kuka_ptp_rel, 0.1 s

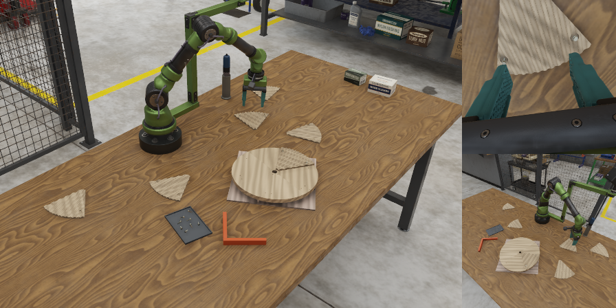R joints -47 33 28 101 -31 60 -65, 146 404 73, -6 1 -100, -78 -63 4, 68. Camera 1272 -1065 1079, -53 63 -57, 76 65 2

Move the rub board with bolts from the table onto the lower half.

PTP_REL {A1 -0.45, A2 -0.20, A3 -0.05, A4 0.38, A5 -1.06, A6 -0.20, A7 -0.66}
